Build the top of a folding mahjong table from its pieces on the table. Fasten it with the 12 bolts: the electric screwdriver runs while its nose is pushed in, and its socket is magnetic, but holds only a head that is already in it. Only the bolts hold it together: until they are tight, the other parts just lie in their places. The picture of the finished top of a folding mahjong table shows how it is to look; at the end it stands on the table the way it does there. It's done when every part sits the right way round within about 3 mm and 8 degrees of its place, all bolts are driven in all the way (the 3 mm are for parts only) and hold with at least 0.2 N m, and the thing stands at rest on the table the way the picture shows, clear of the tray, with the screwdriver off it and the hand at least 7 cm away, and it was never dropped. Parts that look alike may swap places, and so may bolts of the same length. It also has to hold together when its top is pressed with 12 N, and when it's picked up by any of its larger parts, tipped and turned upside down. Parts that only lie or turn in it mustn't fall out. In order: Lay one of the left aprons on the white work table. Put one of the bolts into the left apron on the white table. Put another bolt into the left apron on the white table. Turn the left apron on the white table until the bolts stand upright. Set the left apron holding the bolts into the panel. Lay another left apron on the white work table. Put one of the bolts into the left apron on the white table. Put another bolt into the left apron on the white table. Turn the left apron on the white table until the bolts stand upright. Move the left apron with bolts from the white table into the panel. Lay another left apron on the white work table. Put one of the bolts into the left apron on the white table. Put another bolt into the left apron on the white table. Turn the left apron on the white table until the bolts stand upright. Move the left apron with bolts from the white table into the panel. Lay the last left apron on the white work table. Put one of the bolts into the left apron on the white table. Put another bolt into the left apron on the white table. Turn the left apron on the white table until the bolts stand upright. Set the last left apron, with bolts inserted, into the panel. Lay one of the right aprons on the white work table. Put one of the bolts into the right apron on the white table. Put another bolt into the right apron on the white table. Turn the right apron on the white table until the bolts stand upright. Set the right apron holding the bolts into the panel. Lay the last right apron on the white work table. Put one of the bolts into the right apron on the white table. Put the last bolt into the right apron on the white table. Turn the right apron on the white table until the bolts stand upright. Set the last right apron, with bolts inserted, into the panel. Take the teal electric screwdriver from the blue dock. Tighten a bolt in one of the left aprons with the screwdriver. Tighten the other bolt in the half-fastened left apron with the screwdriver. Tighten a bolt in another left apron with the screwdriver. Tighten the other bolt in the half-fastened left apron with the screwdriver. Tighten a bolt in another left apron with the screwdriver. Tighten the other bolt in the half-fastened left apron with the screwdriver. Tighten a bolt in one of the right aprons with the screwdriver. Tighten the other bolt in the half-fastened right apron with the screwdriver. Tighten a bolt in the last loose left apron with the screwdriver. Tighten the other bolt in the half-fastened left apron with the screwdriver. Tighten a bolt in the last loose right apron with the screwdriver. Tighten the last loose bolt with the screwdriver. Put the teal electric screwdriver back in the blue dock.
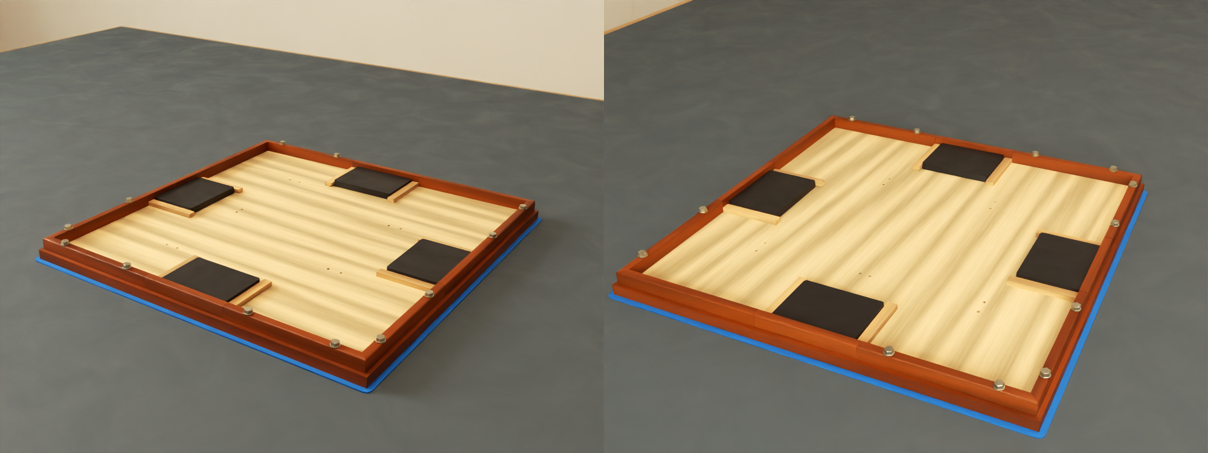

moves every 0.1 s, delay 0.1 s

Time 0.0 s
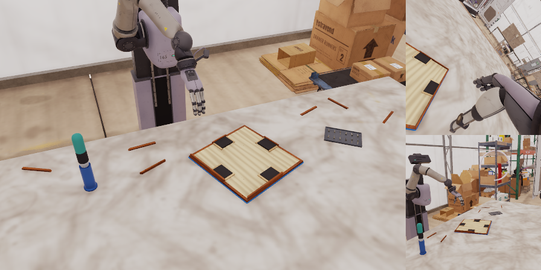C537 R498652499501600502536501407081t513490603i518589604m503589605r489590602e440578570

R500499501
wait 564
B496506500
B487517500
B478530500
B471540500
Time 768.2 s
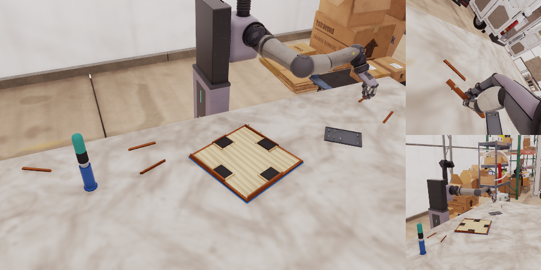C537 R681700592499600501566501425001t513530605i520544606m506545606r492536548e599654572

B498500500
B496500500
B495500500
B494500500
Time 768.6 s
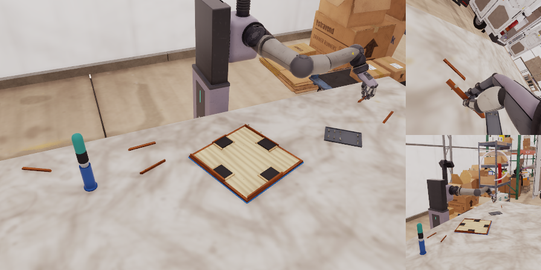C537 R680700591499600501566501425002t513530605i520544606m506545606r492536548e598654572

B493500500
B492500500
B491501500
B490501500
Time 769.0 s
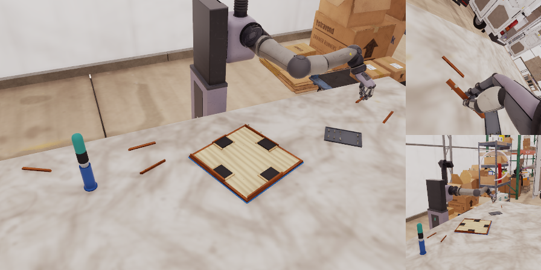C537 R677700590499600501566501425002t513530605i520544606m506545606r492536548e594654571

B490500500
B489500500
B489500500
B489500500
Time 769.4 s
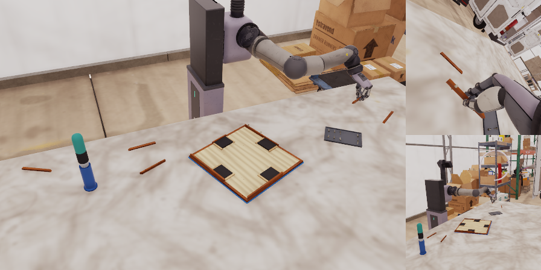C537 R673700589499600501566501425002t513530605i520544606m506545606r492536548e590654569

B489500500
B489500499
B490500499
B491500500
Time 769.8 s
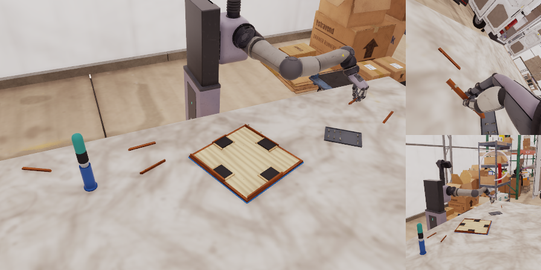C537 R669700587499600501566501425002t513530605i520544606m506545606r492536548e587654568

B491500500
B492500500
B493500500
B494500500
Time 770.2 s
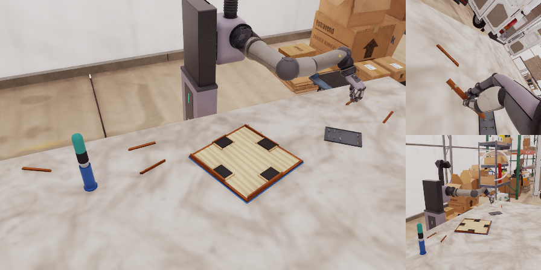C537 R665700585499600501566501425002t513531605i520544606m506545606r492536548e583654566

B495500500
B497500500
B498500500
hold
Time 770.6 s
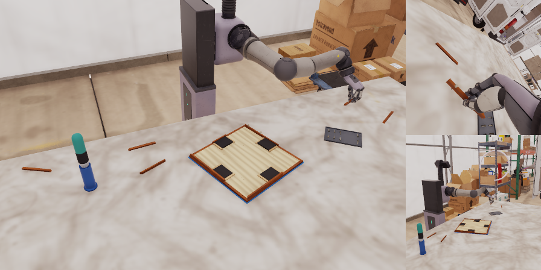C537 R664699585499600501566501425002t513531605i520544606m506545606r492536548e581654566

B499500500
B498500500
B497500500
B496500500
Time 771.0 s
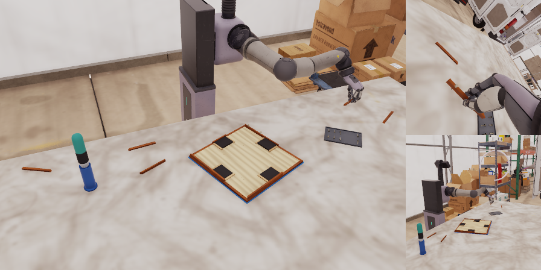C537 R663700585499600501566501425002t513531605i520544606m506545606r492536548e581654565

Ri499497498 B495500500
B493500500
B492500500
Ri500498499 B491500500
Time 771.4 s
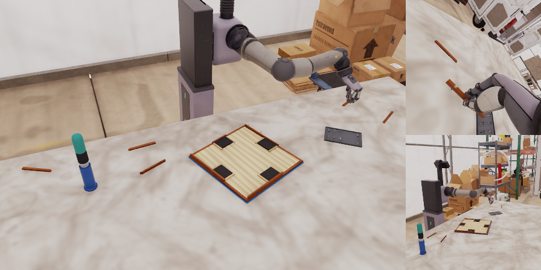C537 R661700584499600501566501425001t512530605i520544606m506545606r492536548e578654564

B491500500
B490500500
Rt502512496 B490500500
B489500500
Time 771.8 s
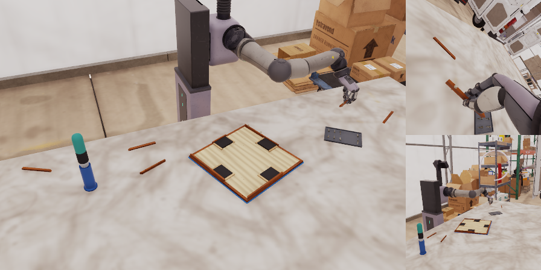C537 R657700582499600501566501425001t512530605i520544606m506545606r492536548e575654563

B489500500
B489500500
B490500500
B490500500
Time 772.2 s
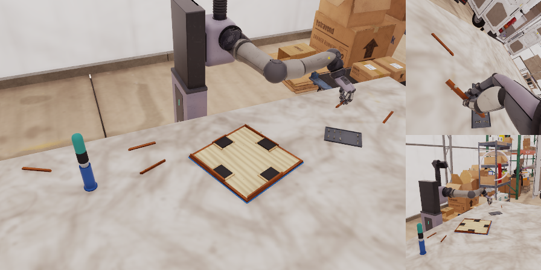C537 R653700580499600501566501425001t513530605i520544606m506545606r492536548e570654561

B490500500
B490500500
B491501500
B493501500
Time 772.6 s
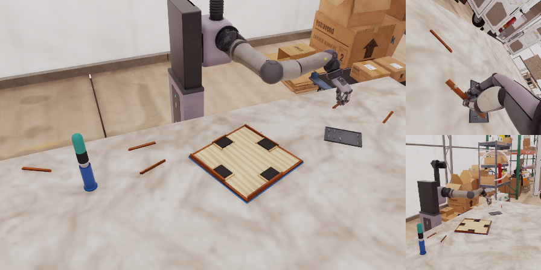C537 R649700579499600501566501425001t513530605i520544606m506545606r492536548e567654560

B494500499
B495500499
B496500500
B497500500
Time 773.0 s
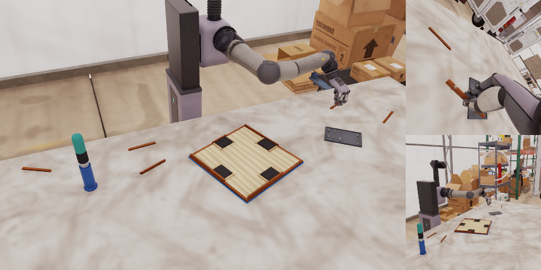C537 R647700578499600501566501425001t513530605i520544606m506545606r492536548e564654559

hold
hold
B499500500
B497500500
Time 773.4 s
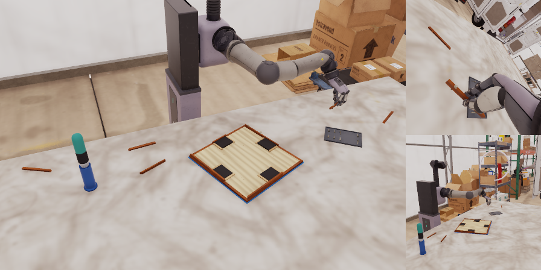C537 R646700578499600501566501425001t513530605i520544606m506545606r492536548e564654559

B496500500
B495500500
B494500500
B493500500
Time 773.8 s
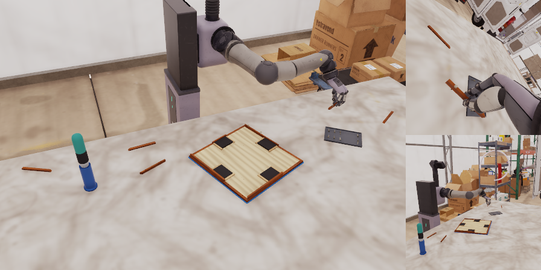C537 R644700577499600501566501425001t513530605i520544606m506545606r492536548e562654558

B492500500
B491500500
B490500500
B490500500
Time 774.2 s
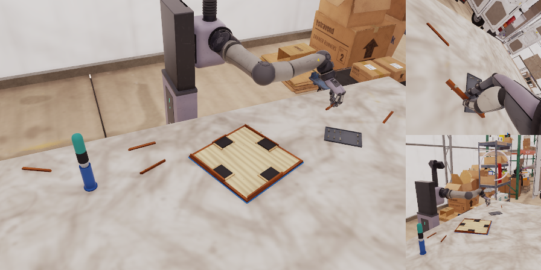C537 R641700576499600501566501425001t513530605i520544606m506545606r492536548e558654556

B490500500
B489500500
B489500500
B489500500
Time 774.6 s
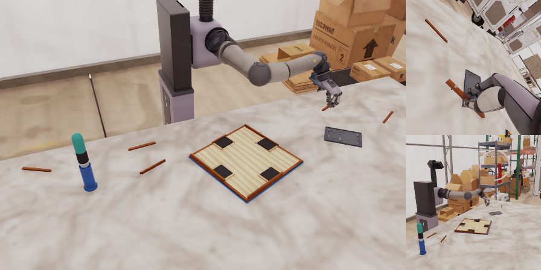C537 R637700574499600501566501425001t513530605i520544606m506545606r492536548e554654555

Ri499498499 B489500500
B490500500
B491500500
B491500500
